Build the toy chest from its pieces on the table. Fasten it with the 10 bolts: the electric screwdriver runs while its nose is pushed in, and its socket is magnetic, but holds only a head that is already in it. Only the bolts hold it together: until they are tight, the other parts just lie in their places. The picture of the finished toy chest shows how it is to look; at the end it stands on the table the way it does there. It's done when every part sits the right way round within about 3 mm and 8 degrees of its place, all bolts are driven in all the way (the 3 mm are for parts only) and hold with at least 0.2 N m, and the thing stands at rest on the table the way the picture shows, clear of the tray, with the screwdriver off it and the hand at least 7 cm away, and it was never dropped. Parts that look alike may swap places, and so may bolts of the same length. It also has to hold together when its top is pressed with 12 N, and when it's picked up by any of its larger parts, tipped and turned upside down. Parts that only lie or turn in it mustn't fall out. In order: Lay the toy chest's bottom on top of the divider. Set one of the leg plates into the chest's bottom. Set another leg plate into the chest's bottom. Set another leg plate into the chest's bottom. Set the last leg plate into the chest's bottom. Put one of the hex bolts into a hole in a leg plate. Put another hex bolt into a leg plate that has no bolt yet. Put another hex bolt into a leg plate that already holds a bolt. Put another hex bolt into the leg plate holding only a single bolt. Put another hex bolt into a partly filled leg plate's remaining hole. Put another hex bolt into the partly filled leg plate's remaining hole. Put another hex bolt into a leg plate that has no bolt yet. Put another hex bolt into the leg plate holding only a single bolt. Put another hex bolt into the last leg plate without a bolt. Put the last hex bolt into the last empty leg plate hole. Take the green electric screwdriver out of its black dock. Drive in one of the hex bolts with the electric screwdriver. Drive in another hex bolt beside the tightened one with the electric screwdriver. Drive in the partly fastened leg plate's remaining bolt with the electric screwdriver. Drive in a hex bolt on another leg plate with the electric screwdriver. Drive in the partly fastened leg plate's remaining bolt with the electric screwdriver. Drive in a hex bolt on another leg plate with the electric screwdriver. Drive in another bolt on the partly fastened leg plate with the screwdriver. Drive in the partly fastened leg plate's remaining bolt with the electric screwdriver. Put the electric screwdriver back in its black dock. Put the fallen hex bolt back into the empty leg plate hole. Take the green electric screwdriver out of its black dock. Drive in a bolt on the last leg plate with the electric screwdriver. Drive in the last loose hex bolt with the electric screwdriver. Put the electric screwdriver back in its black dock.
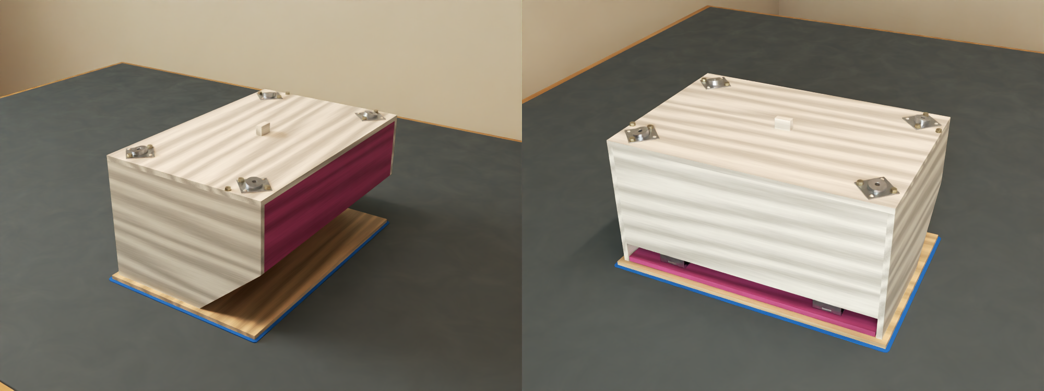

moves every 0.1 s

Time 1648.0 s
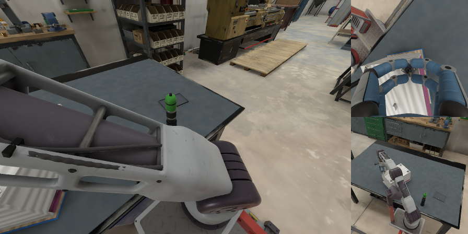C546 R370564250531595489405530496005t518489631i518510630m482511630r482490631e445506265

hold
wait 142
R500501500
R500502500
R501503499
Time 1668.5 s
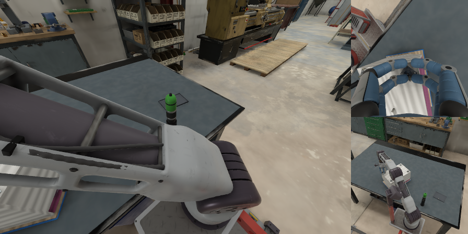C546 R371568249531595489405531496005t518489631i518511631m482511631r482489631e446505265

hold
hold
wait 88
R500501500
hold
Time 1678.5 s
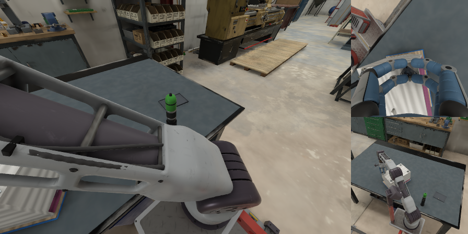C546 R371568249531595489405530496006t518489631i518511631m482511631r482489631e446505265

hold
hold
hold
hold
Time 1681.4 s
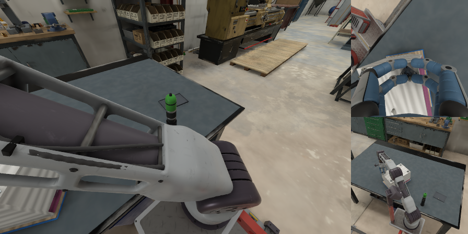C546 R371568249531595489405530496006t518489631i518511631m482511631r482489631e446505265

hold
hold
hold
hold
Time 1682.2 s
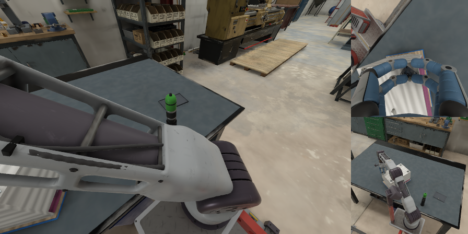C546 R371568249531595489405530496006t518489631i518511631m482511631r482489631e446505265

hold
hold
hold
hold
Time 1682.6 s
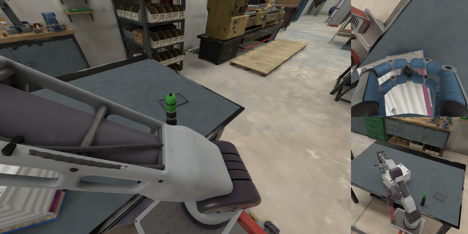C546 R371568249531595489405530496006t518489631i518511631m482511631r482489631e446505265

hold
hold
hold
hold
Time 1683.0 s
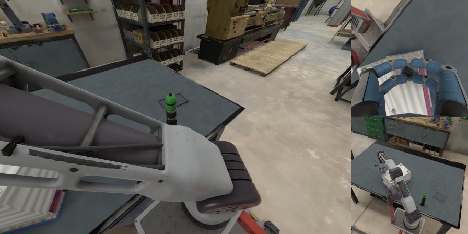C546 R371568249531595489405530496006t518489631i518511631m482511631r482489631e446505265

hold
hold
hold
hold
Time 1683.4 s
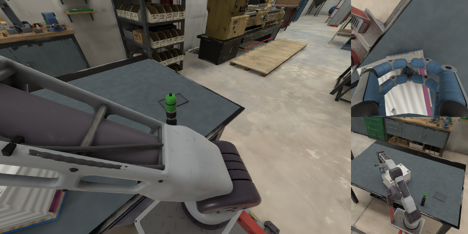C546 R371568249531595489405530496006t518489631i518511631m482511631r482489631e446505265

hold
hold
hold
hold
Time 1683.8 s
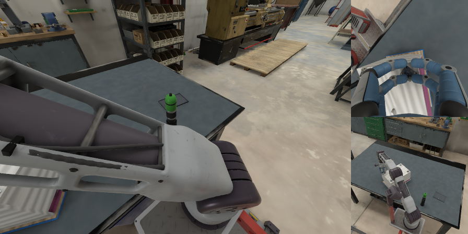C546 R371568249531595489405530496006t518489631i518511631m482511631r482489631e446505265

hold
hold
hold
hold
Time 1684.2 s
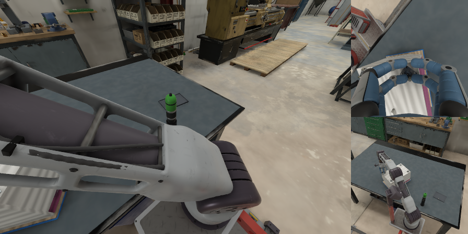C546 R371568249531595489405530496006t518489631i518511631m482511631r482489631e446505265

hold
hold
hold
hold
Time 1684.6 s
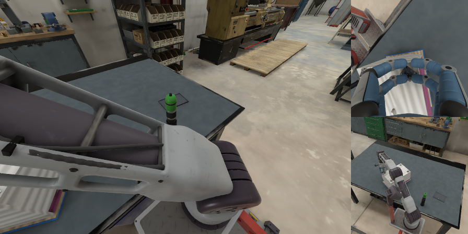C546 R371568249531595489405530496006t518489631i518511631m482511631r482489631e446505265

hold
hold
hold
hold
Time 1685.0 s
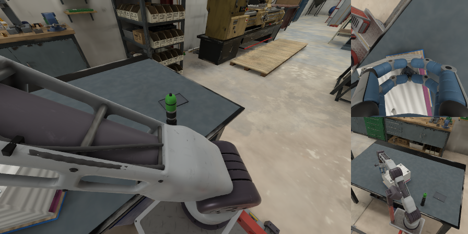C546 R371568249531595489405530496006t518489631i518511631m482511631r482489631e446505265

hold
hold
hold
hold
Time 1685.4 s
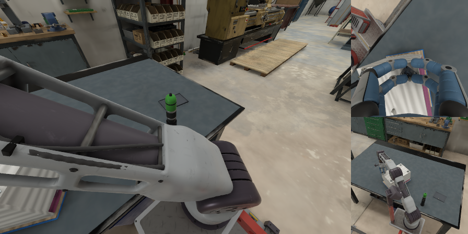C546 R371568249531595489405530496006t518489631i518511631m482511631r482489631e446505265

hold
hold
hold
hold
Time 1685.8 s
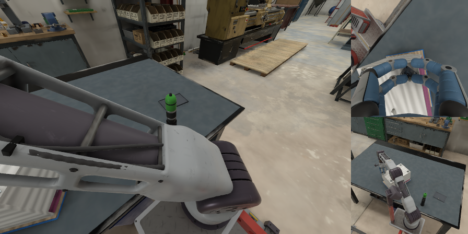C546 R371568249531595489405530496006t518489631i518511631m482511631r482489631e446505265

hold
hold
hold
hold
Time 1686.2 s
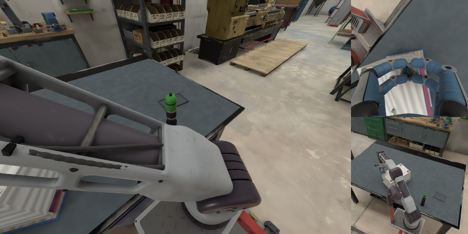C546 R371568249531595489405530496006t518489631i518511631m482511631r482489631e446505265

hold
hold
hold
hold
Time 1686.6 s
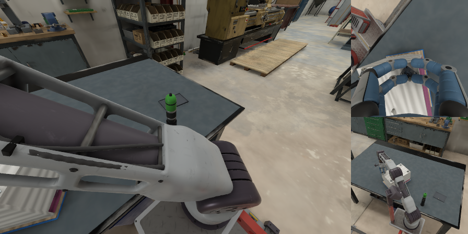C546 R371568249531595489405530496006t518489631i518511631m482511631r482489631e446505265

hold
hold
hold
hold
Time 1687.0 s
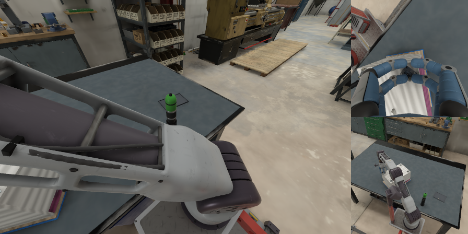C546 R371568249531595489405530496006t518489631i518511631m482511631r482489631e446505265

hold
hold
hold
hold
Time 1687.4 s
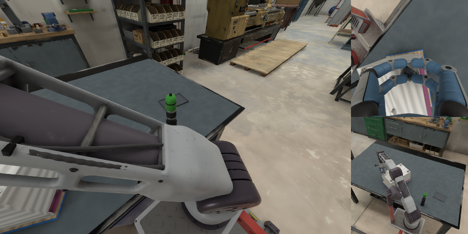C546 R371568249531595489405530496006t518489631i518511631m482511631r482489631e446505265

hold
hold
hold
hold
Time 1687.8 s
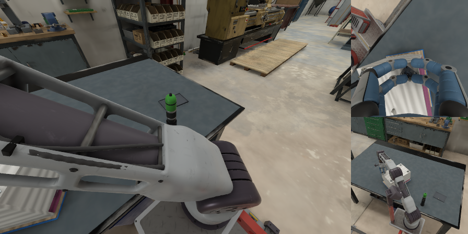C546 R371568249531595489405530496006t518489631i518511631m482511631r482489631e446505265

hold
hold
hold
hold
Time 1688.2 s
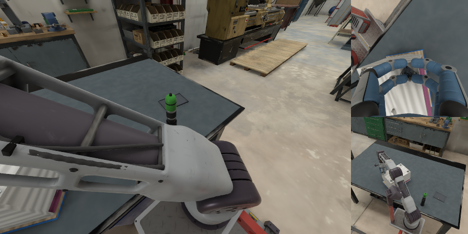C546 R371568249531595489405530496006t518489631i518511631m482511631r482489631e446505265

hold
hold
hold
hold
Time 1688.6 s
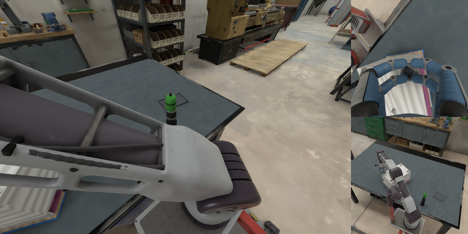C546 R371568249531595489405530496006t518489631i518511631m482511631r482489631e446505265

hold
hold
hold
hold
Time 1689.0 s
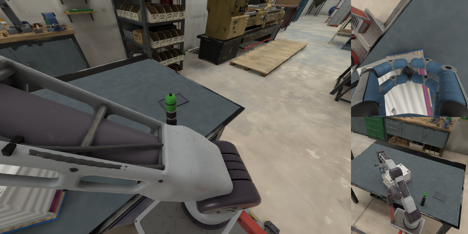C546 R371568249531595489405530496006t518489631i518511631m482511631r482489631e446505265

hold
hold
hold
hold
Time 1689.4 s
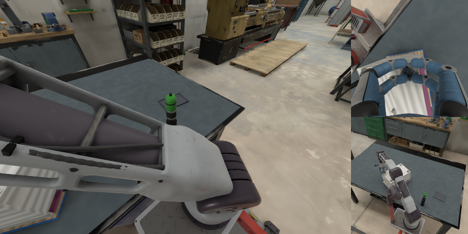C546 R371568249531595489405530496006t518489631i518511631m482511631r482489631e446505265

hold
hold
hold
hold
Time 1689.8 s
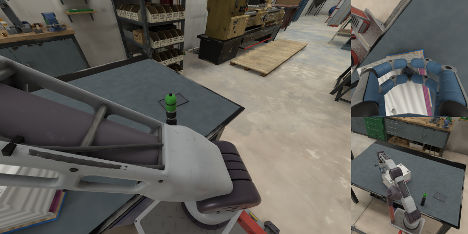C546 R371568249531595489405530496006t518489631i518511631m482511631r482489631e446505265

hold
hold
hold
hold
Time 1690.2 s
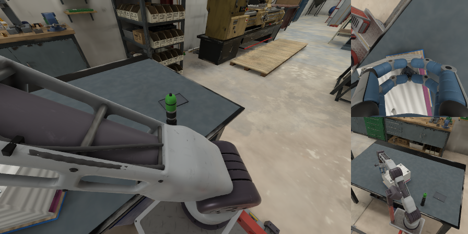C546 R371568249531595489405530496006t518489631i518511631m482511631r482489631e446505265

hold
hold
hold
hold
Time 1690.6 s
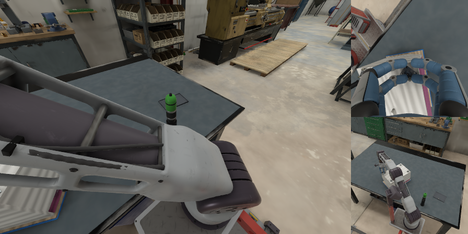C546 R371568249531595489405530496006t518489631i518511631m482511631r482489631e446505265

hold
hold
hold
hold
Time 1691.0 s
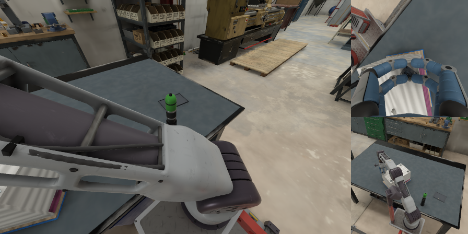C546 R371568249531595489405530496006t518489631i518511631m482511631r482489631e446505265

R500500501
R500500502
hold
hold
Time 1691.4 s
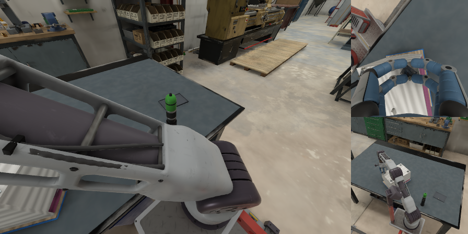C546 R371568250531595489405530496006t518489631i518511631m482511631r482489631e446505265

hold
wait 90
Rt500502500i500499500m500499500r500501500
Rt500505500i500495500m500495500r500505500
Rt500505500
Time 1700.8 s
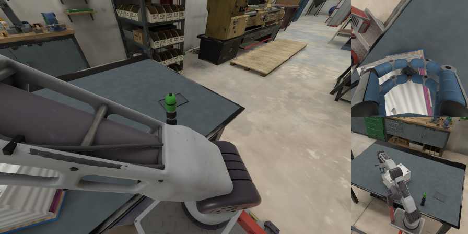C546 R371568250531595489405530496002t518491631i518509631m482510631r482490631e446505265

Rt500505500i500495500m500495500r500505500
R500501500t500500499i500499499m500498499r500502499
Rt500501498i500497498m500497498r500503498
Rm500497498r500504498
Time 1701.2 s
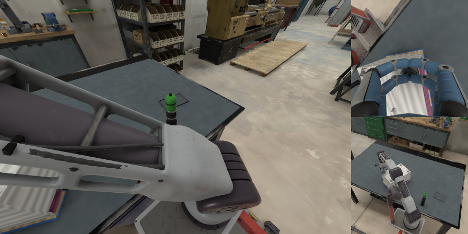C546 R371568250531595489405530496000t518493630i518506630m482508631r482492630e446505265

R500501500t500502500
Rt500501500m500497499
hold
Rr500501500
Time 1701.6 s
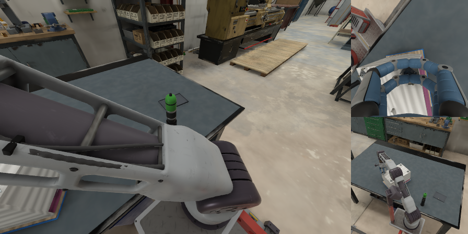C546 R371568250531595489405531496000t518494630i518505630m482506630r482494630e446505265

hold
hold
hold
hold
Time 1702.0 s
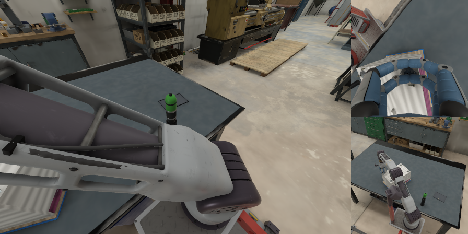C546 R371568250531595489405530496000t518494630i518505630m482506630r482494630e446505265

hold
hold
hold
hold
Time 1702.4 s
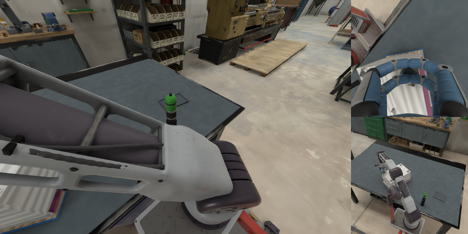C546 R371568250531595489405530496000t518494630i518505630m482506630r482494630e446505265

hold
hold
hold
hold
